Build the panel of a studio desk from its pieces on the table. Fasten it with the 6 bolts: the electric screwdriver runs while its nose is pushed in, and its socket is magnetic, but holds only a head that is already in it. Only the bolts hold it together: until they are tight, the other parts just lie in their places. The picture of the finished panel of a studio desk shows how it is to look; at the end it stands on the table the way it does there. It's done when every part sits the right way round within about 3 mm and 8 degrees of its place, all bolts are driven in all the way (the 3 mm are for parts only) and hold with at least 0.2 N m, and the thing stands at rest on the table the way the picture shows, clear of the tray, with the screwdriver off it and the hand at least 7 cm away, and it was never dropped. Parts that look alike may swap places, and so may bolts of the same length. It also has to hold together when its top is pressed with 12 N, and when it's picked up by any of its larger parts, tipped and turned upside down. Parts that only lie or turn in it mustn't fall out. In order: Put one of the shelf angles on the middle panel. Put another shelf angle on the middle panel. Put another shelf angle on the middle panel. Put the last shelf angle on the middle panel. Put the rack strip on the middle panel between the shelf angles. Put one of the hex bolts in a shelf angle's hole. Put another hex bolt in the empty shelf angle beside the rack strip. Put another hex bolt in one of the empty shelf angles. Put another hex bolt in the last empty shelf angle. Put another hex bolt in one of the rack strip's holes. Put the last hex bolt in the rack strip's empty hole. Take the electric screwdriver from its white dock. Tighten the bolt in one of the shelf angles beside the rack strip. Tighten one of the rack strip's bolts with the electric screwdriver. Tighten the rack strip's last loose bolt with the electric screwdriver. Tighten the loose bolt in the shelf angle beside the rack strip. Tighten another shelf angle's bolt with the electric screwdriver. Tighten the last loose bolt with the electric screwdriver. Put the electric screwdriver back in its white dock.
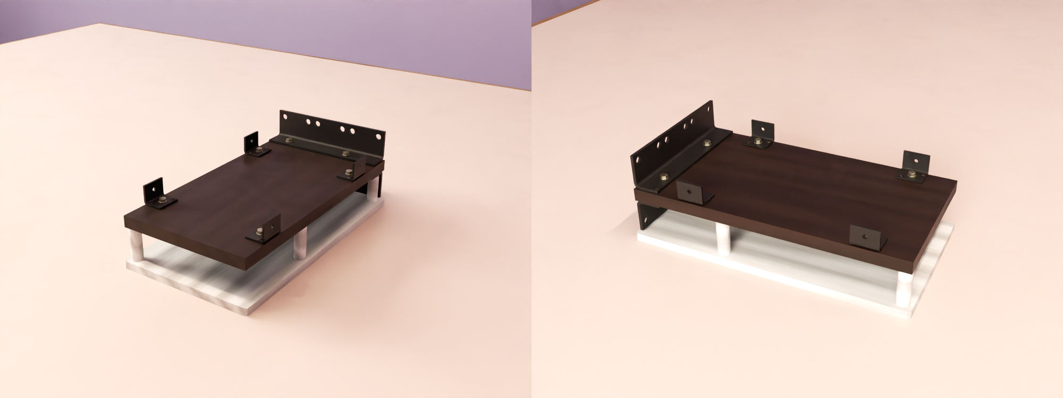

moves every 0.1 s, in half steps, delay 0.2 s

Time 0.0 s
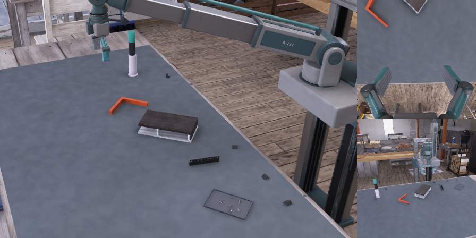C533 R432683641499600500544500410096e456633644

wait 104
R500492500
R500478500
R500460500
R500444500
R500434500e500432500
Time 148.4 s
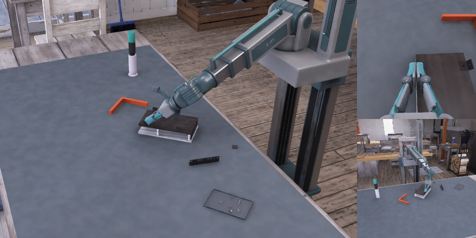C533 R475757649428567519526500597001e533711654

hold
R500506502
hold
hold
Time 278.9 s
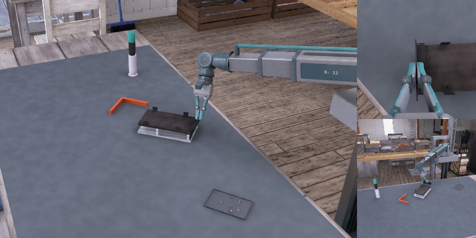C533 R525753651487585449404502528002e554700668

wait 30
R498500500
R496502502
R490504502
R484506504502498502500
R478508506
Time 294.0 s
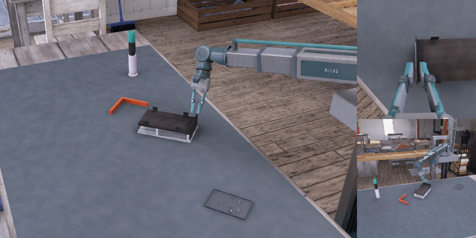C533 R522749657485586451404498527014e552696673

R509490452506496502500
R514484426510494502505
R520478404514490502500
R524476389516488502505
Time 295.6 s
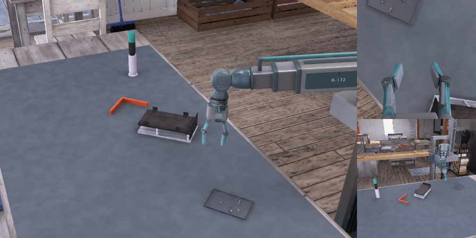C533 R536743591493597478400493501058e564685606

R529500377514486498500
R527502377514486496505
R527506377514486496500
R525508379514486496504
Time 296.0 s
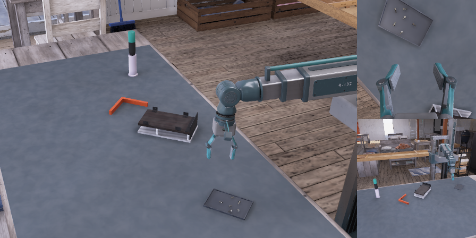C533 R541743569496599487400495493070e567684584

R525510387514488498500
R522510399512490498500
R516508424508492498500
R511506448506494498500
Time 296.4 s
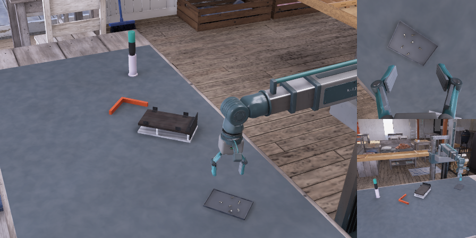C533 R546744549498600496401498484079e569685562

R507504472
R504502488500498498504
hold
hold
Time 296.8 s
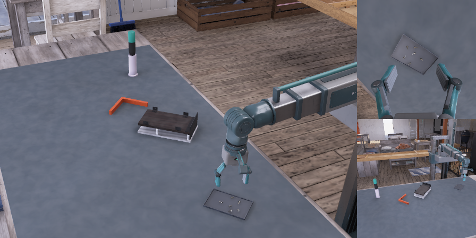C533 R548745540499600499402499481079e570686551

hold
R500500500500500500497
hold
hold
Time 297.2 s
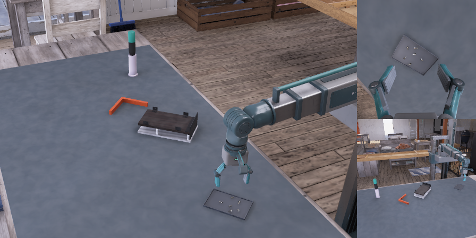C533 R548745540500600499402500481083e570686551

hold
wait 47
B500502500
B500511500
B501526500
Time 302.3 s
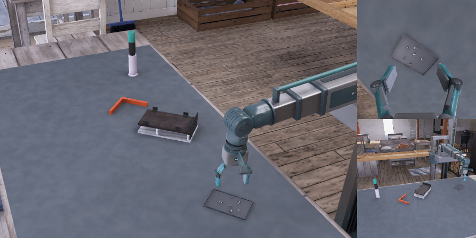C533 R548745540500600499402500481080e570686551

B501541500
B500551500
R502498498 B500555500
B500554500
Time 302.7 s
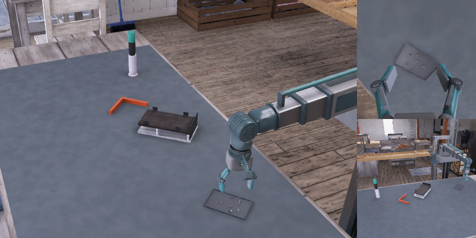C533 R550745533500600498402500481080e574686542

B500547500
B501534500
B501518500
hold
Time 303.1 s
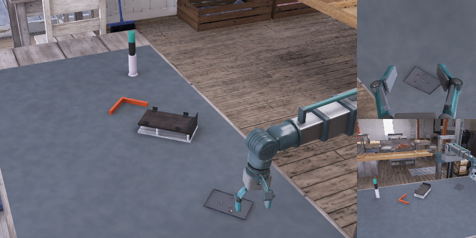C533 R562745510500600499402500481080e584686521

hold
hold
hold
hold
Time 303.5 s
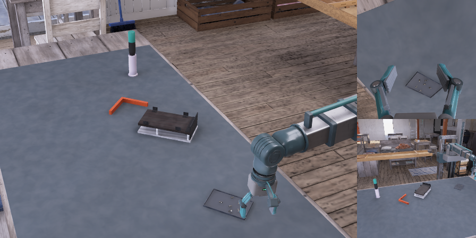C533 R564745506500600499402500481080e586686517

hold
hold
hold
hold
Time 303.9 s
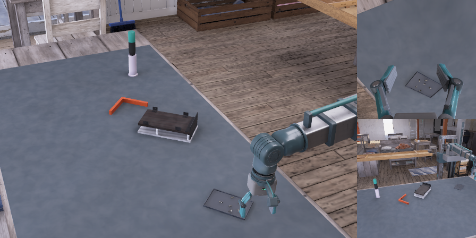C533 R564745506500600499402500481080e586686517

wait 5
R500500502500500500497
R498504510494504502507
R498508522486508506490
R497518544472516511491
R495526566458524517479
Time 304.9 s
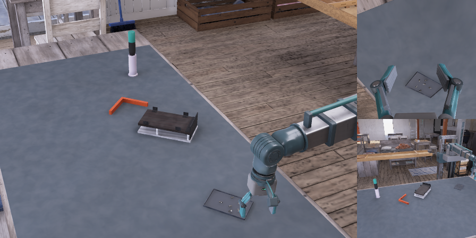C533 R564745506500600498402499481077e586686517

R494534588444532519500
R494540602432538520488
R494544610426540518500
R493546612424540516485
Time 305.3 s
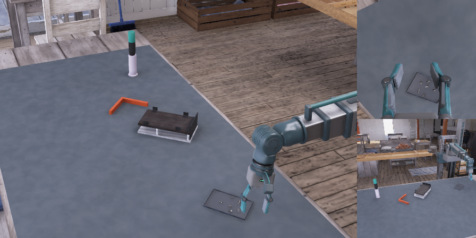C533 R563748514492598481401491492056e591690536

R491546612422536512500
R490544608422534508489
R490540600426528504500
R492536590434522503500
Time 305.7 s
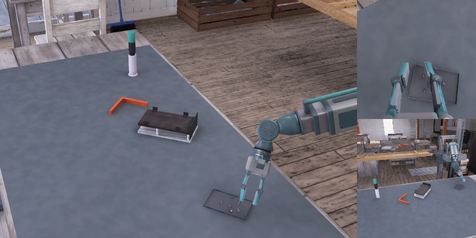C533 R562757535473577442404485524033e600706568

R494528568448516501497
R495520546464510501500
R497510524
hold
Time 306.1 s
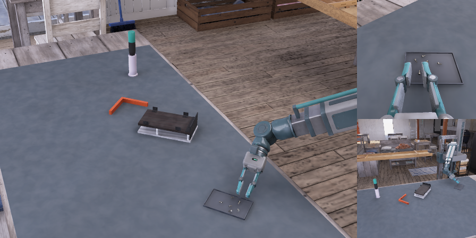C533 R560764552462548421409496542020e603725591

hold
R500500498500500500500
hold
hold
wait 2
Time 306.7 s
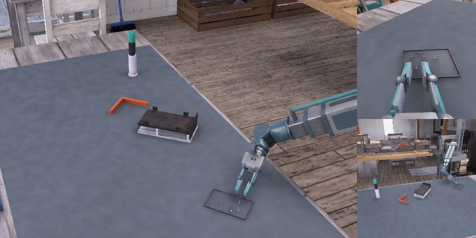C533 R560765555460541418410500544020e603729595

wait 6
R500500500500500500503
R498502498
R498506494500502500495
R496510488500506500500
R496514484500508500490
R494518482500508500500
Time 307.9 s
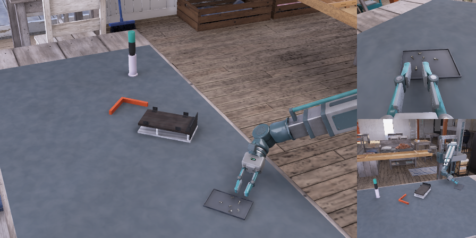C533 R560766554460541418410500544022e603729595

R494520482500508500500
R494520486
R496516492
R496512498500502500500
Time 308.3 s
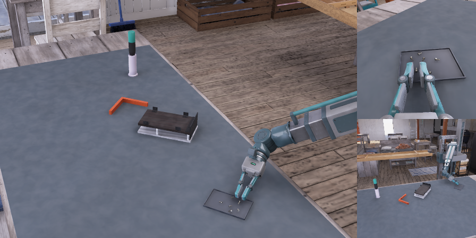C533 R559768552456541420412500548012e604732591

R498508500500502500503
R500504500
hold
R502500500500500500496
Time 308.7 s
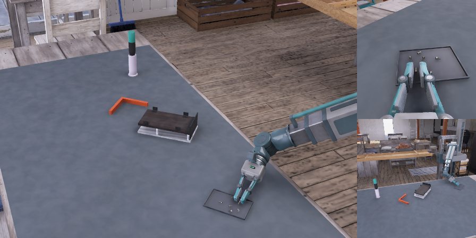C533 R558771551455541421413500550012e604734590

hold
hold
hold
hold
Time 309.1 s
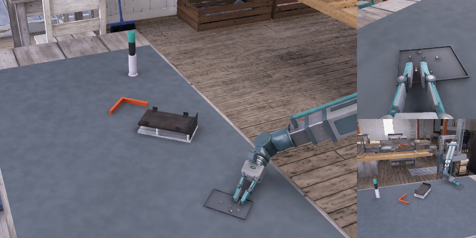C533 R558771550454541421413500550014e604734590

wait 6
R500502500
hold
hold
R498502500
hold
hold
hold
hold
R500502500500500500495
hold
hold
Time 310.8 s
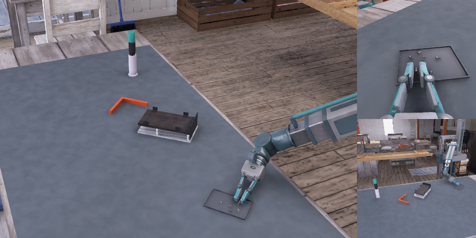C533 R558771551454541421413500550012e604734590

R498502500
R498502500502500500497
hold
hold
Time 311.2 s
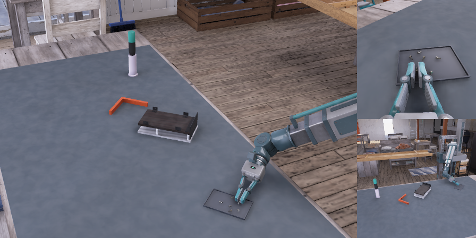C533 R558771550454540421413500550006e604734590

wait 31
R500498500
R498494500
R496486506502500498500
R492478518506500498500
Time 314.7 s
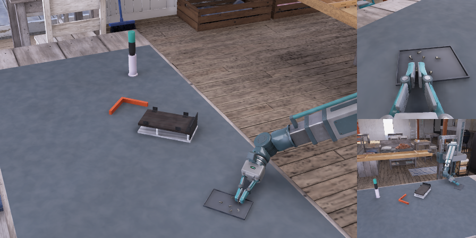C533 R558771551454541421413500550006e604734590

R485472538512500496500
R477468559518498496500
R470468579524498491500
R462468595530498489500
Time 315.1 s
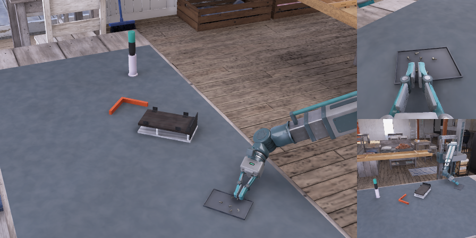C533 R557768552455543422413499550006e603730592

R458470603534498487500
R454472607534496487500
R452474609534496487500
R452474609534496487500
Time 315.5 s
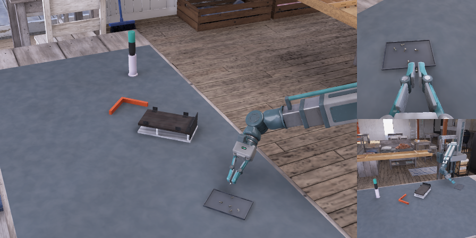C533 R551762568459558430412496548006e596719601

R454474609534496487500
R454474609534496487500
R454474611534496487500
R454472611534496487500
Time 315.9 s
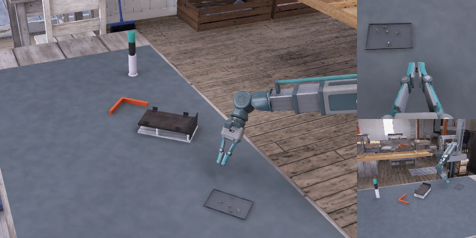C533 R543757587466574442411494545006e584708611

R454472611534496487500
R454472611534494485500
R454472611534494485500
R455472613534494485500
